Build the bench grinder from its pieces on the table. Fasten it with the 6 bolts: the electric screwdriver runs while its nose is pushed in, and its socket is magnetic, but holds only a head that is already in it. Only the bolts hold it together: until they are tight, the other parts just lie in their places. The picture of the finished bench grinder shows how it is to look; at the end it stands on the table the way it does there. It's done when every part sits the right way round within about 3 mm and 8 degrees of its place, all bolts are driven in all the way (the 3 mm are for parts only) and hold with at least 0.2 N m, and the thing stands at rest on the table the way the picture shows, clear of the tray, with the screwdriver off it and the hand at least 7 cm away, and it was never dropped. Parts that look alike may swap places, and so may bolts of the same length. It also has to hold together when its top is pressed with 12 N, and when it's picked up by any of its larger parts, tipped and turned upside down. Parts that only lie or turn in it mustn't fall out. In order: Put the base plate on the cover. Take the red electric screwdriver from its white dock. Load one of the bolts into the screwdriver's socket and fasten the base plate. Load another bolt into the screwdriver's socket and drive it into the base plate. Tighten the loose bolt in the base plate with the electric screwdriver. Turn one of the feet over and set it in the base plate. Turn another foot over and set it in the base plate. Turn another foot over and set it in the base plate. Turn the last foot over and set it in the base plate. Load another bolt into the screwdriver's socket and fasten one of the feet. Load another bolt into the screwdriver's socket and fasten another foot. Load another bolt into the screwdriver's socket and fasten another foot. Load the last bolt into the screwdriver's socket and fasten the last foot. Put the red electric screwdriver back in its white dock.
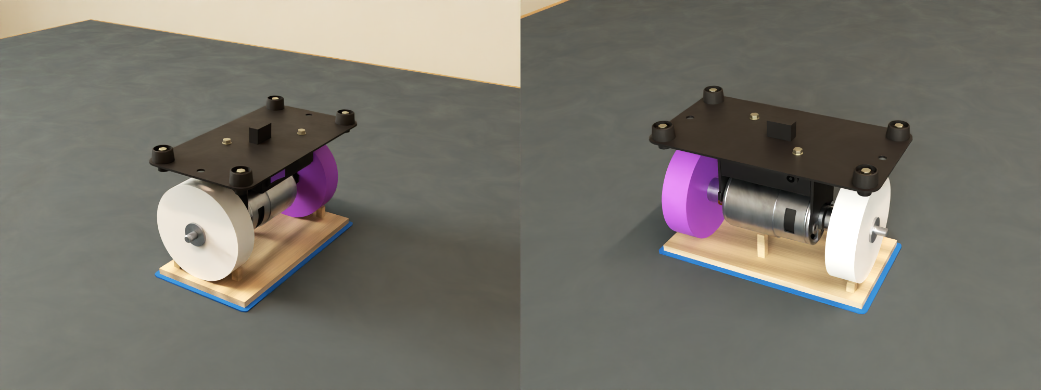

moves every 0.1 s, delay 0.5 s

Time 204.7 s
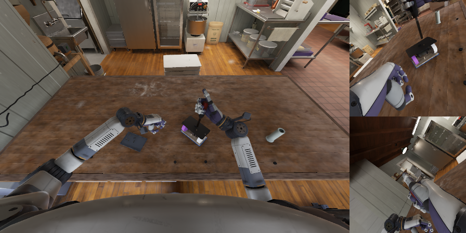C552 R519592338403479489493483598000t568594580i521542576m505534563r489531560l472542571e579632242 L476645339518598490423508436003t518466606i518440607m506456574r490460566l479461560e392609271 E500552

L469518502495529502500
L469519502495529502500
L470521500496529503500
L471522500496529503500
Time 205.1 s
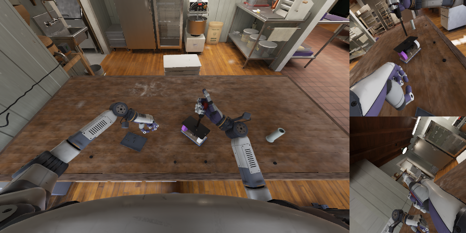C552 R519592338403479489493483598000t568594580i521542576m505534563r489531560l472542571e579632242 L461650339511597477404505474003t518466606i518440607m506456574r490460566l479461560e390603278 E500552

L473523500497528503500
L473522500497526503500
L478518500498521503500
L484512500499514503500
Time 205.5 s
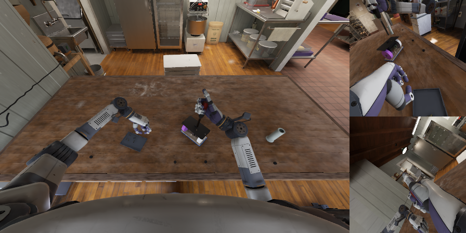C552 R519592338403479489493483598000t568594580i521542576m505534563r489531560l472542571e579632242 L450656339500595469400502506003t518466606i518440607m506456574r490460566l479461560e395601285 E500552

L491507500500508502500
L497502500500503501500
hold
L500500500
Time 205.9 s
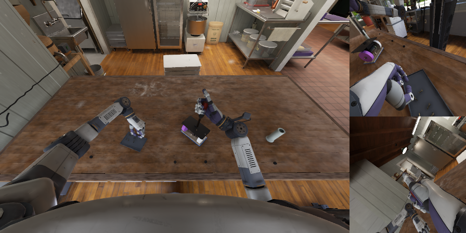C552 R519592338403479489493483598000t568594580i521542576m505534563r489531560l472542571e579632242 L439665339486593467409500541003t518466606i518440607m506456574r490460566l479461560e403599294 E500552

hold
hold
hold
hold
